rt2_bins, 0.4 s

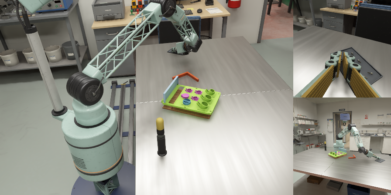R 1079 60 788, 47 76 -45, 83 -56 -7, 6. Base. Camera -683 -901 1708, 66 49 -57, 54 -84 -9

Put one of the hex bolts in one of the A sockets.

0 127 125 144 128 129 126 255 128 128 128
